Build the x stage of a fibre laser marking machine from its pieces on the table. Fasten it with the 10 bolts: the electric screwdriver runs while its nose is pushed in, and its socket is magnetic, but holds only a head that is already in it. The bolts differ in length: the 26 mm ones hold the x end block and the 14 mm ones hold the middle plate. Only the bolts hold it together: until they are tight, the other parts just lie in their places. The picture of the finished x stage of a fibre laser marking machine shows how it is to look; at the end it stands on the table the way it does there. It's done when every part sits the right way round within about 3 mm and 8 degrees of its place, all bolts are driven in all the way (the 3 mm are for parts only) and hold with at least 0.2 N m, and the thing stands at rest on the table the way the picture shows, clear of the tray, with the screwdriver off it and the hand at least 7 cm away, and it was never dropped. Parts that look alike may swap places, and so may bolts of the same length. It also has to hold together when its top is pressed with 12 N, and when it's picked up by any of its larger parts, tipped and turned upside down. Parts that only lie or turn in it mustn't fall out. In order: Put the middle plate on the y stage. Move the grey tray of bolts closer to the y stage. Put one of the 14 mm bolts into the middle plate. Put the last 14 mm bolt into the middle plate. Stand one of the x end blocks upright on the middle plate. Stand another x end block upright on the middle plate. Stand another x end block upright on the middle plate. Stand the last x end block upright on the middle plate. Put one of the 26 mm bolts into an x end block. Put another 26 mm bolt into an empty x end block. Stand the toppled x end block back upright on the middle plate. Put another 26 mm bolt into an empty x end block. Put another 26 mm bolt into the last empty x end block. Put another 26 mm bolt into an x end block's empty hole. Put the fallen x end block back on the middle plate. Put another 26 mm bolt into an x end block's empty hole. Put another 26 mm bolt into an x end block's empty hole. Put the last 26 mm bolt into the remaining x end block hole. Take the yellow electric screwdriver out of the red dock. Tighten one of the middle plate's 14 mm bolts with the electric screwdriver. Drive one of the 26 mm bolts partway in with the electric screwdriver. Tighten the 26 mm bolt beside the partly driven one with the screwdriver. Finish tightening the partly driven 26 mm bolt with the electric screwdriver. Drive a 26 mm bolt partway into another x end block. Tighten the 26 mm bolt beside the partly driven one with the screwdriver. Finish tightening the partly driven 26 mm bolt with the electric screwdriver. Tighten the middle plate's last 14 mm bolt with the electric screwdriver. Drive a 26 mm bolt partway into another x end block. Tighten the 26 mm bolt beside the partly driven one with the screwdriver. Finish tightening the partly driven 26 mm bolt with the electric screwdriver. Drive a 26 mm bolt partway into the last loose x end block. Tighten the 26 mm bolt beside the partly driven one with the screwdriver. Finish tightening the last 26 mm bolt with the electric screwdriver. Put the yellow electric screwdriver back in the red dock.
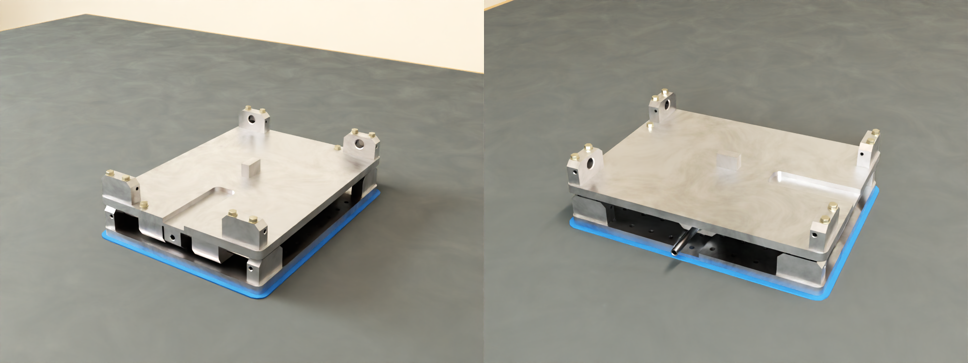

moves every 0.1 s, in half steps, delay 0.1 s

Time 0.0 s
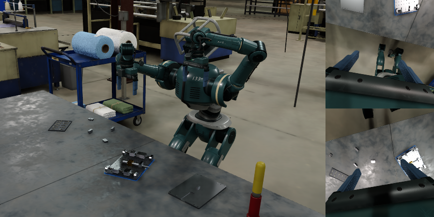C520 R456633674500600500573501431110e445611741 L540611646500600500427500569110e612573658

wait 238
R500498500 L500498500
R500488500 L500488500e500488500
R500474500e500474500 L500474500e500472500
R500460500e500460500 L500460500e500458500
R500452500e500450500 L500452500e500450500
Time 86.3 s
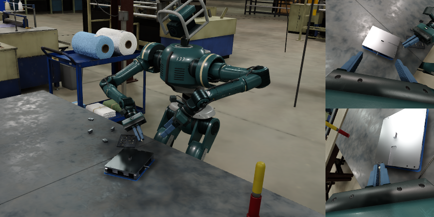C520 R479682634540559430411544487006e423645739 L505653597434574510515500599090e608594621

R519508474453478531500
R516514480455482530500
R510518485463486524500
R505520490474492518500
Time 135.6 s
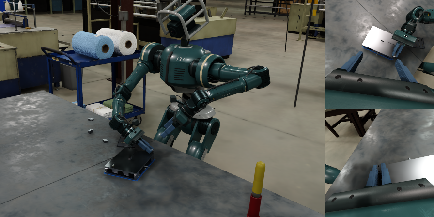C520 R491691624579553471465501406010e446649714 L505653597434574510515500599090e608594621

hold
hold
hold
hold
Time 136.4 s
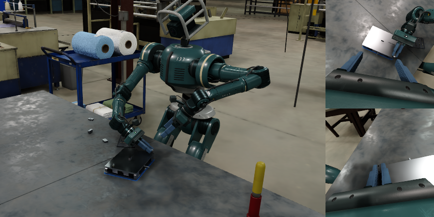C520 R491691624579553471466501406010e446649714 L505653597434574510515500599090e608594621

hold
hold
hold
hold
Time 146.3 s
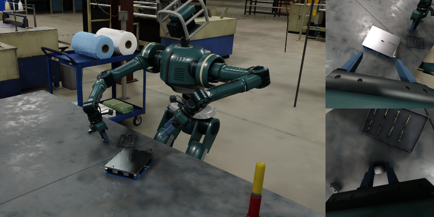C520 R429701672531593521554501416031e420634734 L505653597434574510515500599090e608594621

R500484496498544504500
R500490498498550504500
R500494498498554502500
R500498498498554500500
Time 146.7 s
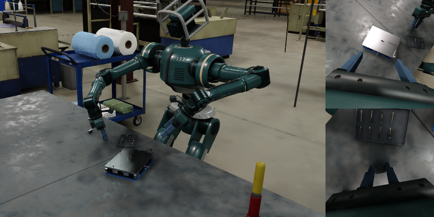C520 R428698671532594509526501403031e417633741 L505653597434574510515500599090e608594621

R500502496500554498500
R502506496500554498500
R500512498498552496500
R500514498499548494500
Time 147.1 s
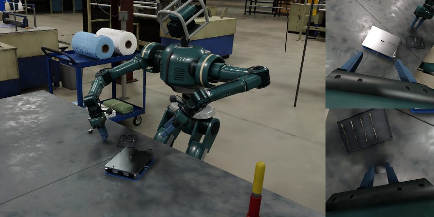C520 R428698671534594495485500401031e415635748 L505653597434574510515500599090e608594621

R500514498499538494500
R500510498498524498500
R500506498500512500500
hold
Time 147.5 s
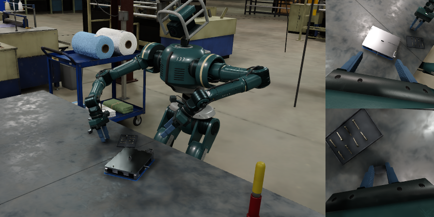C520 R428701670534593484458500409031e415637753 L505653597434574510515500599090e608594621

hold
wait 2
R500502500
R500506500
R500508500
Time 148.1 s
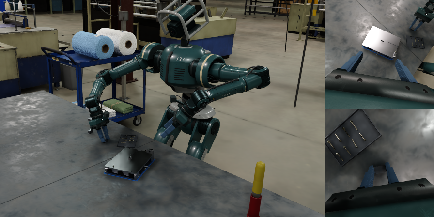C520 R428701670533593484456500410031e415637753 L505653597434574510515500599090e608594621

R500500500
hold
hold
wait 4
R500500500500500500515
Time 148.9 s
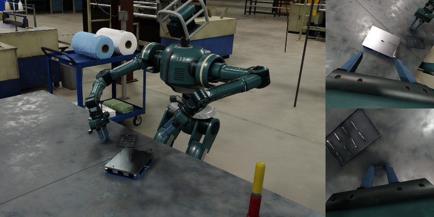C520 R428702670533593484456500410031e415638753 L505653597434574510515500599090e608594621

R500500500500500500512
hold
hold
R500498502498500496500
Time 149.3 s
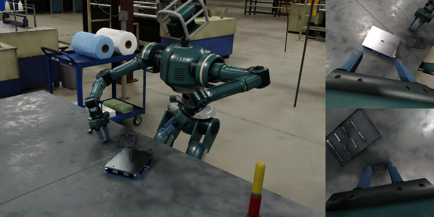C520 R428702670533593484456500410043e415638753 L505653597434574510515500599090e608594621

R500496502495500489500
R498496502492500481500
R494494501485500472500
R494494503482500464500
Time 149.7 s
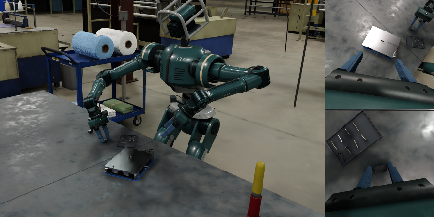C520 R428701671540589481456501410043e416639755 L505653597434574510515500599090e608594621

R494496503480500460500
R494496503480500460500
R494496503482500460500
R496496504483500466500
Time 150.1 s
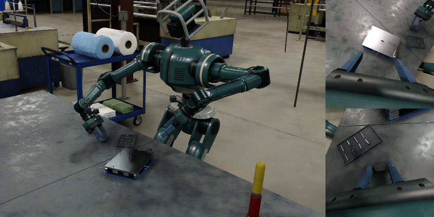C520 R427700671564571469456500410043e418644757 L505653597434574510515500599090e608594621

R498498502486500475500
R498498502491500485500
hold
hold
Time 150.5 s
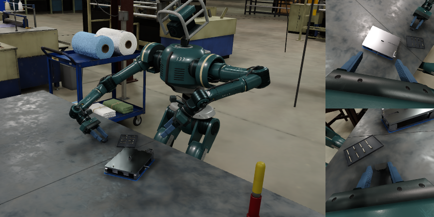C520 R426699672576553463456500410043e421648755 L505653597434574510515500599090e608594621

hold
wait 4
R502502498
R502506496500502498500
R505508494
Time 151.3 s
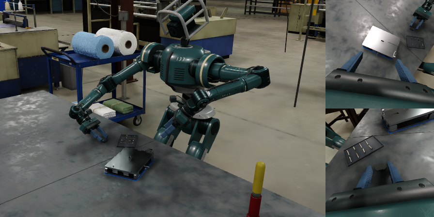C520 R426699672576553463456500410043e421648755 L505653597434574510515500599090e608594621

R507506495
R506506497
R504504498500500500476
hold
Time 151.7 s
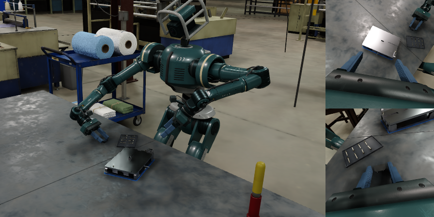C520 R427701671576552462456500410043e421648754 L505653597434574510515500599090e608594621

hold
hold
R500502500
hold
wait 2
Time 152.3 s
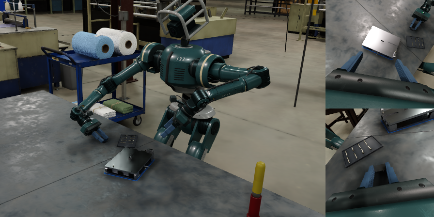C520 R428701671576552462456500410031e421649754 L505653597434574510515500599090e608594621

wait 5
Re504508498
R500500500
R500496500
R502488500498498504500
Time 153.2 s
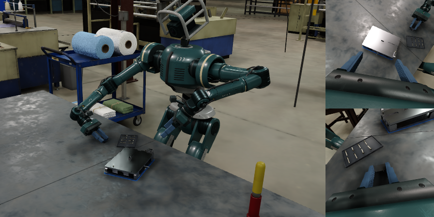C520 R428701671576552462456500410031e422649754 L505653597434574510515500599090e608594621

R502478496493496509500
R505470492486494517500
R509464487479492526500
R516464481475488534500
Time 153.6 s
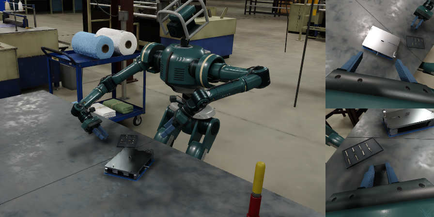C520 R428696669572557461459489409031e421648757 L505653597434574510515500599090e608594621

R521466476470484541500
R525470472469480545500
R531474469471478545500
R534478465473478546500
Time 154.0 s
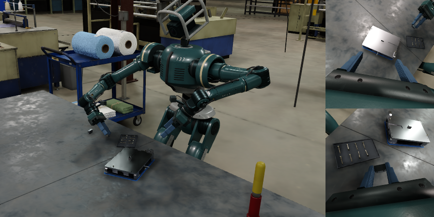C520 R433689664558568456480459411031e418645762 L505653597434574510515500599090e608594621

R534480463475478548500
R534482463477476550500
R536486465481474548500
R536486465483472549500
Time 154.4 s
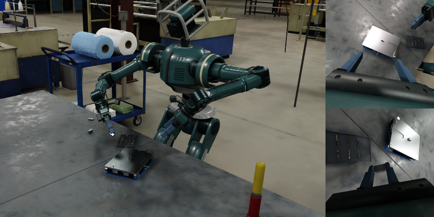C520 R441684656539578451513442419031e417643759 L505653597434574510515500599090e608594621

R536488465485472551500
R536492465489472551500
R536492465491472549500
R536494465493472550500
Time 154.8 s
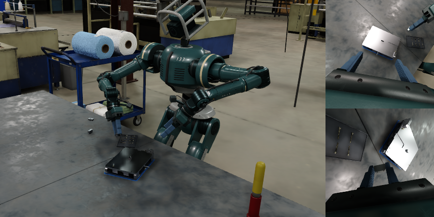C520 R449682648519584449551447432031e417641750 L505653597434574510515500599090e608594621

R536496463497470550500
R536502463499470550500
R531510467501470550500
R527516473503472547500
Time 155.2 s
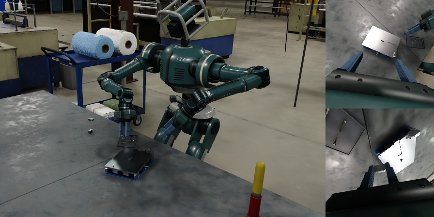C520 R457682640498586449581471448031e420637736 L505653597434574510515500599090e608594621

R522522478506476541500
R516526485505480531500
R509524493502488520500
R502520498501494510500
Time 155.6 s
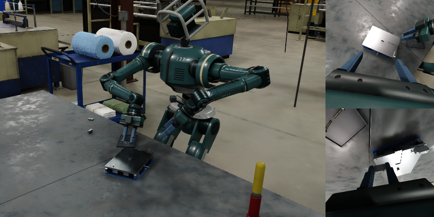C520 R461687636483585450593497463031e426635725 L505653597434574510515500599090e608594621

R502514500502496504500
R502508500
hold
hold
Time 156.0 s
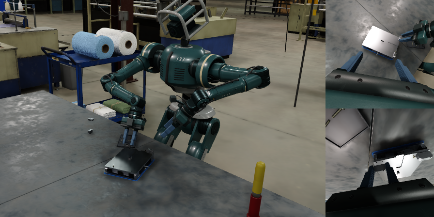C520 R462689636481585450594500465031e427636724 L505653597434574510515500599090e608594621

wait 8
R500504500
R500508502
R502510502
R502508502500502498500
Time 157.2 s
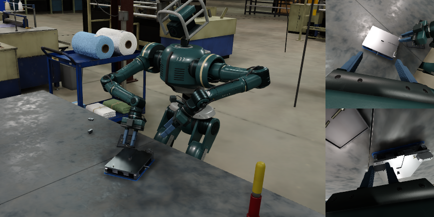C520 R462690636481585450594500465031e427636724 L505653597434574510515500599090e608594621

R500506500
R500504500
R500504500
R500504500
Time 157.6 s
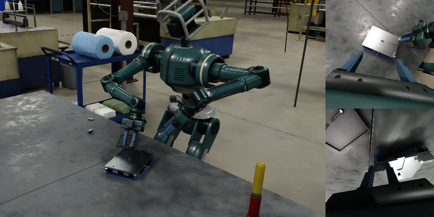C520 R462691636481585451593500464031e427637724 L505653597434574510515500599090e608594621

R500506500
hold
R500500500
hold
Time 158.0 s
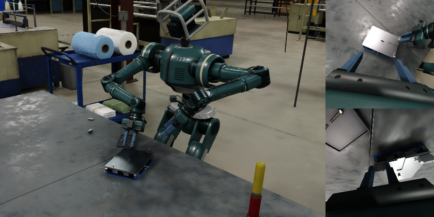C520 R462692636481585450593500464031e427637724 L505653598434574510515500599090e608594621

hold
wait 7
R500498500
R500496500
R500496498
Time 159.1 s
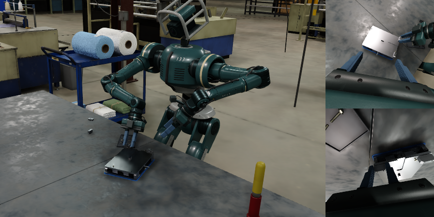C520 R462691636481585451593500464031e427637724 L505653597434574510515500599090e608594621

R502500498500498500500
R502502498
R500504500
R500504500
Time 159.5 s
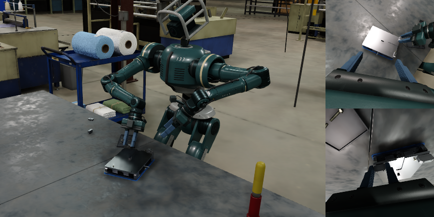C520 R462691636482585451594500465031e427637724 L505653597434574510515500599090e608594621

R500504500
R500506500
hold
R500500500
hold
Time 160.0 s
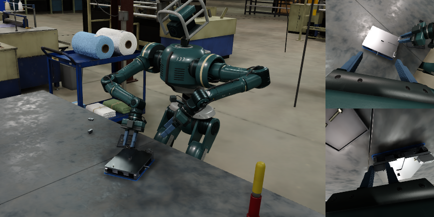C520 R462692636482585450594500465031e427637724 L505653598434574510515500599090e608594621

hold
hold
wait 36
R500500500500500500515
R500500500500500500508
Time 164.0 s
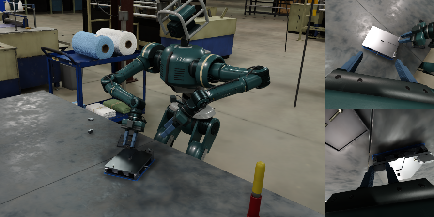C520 R462691636482585451594500465031e427637724 L505653597434574510515500599090e608594621

hold
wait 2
R500498500
R500496502
R500490502
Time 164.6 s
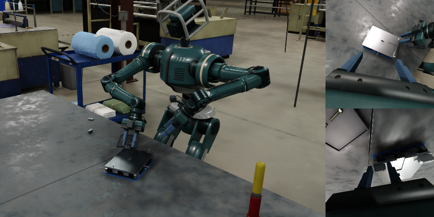C520 R462691636482585451594500465039e427637724 L505653597434574510515500599090e608594621

R500480504
R495468510499504494500
R488460517499508488500
R475458528498516476500
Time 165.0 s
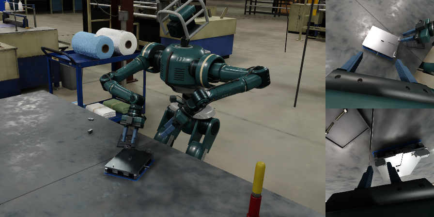C520 R461686638484585450593496463039e426635725 L505653597434574510515500599090e608594621

R462458538497524466504
R447470551500528458500
R434482560501532452500
R429494565503534450500
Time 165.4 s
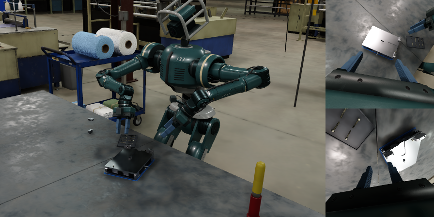C520 R452678647498587452580473447043e418633738 L505653597434574510515500599090e608594621

R431504567507534450500
R433508566509534451500
R433508564511534451503
R432512561515532453500
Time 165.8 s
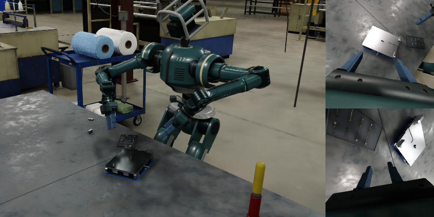C520 R436679662519587454549451428044e413634759 L505653597434574510515500599090e608594621

R427516563519532454496
R429518563521532454500
R433518566521530454500
R435520566525530454500
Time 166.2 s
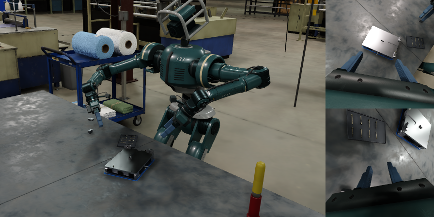C520 R421682676538583459511451413042e413633772 L505653597434574510515500599090e608594621

R433520566529528455500
R436526562530528457500
R436532556532526457504
R445538549532524461500
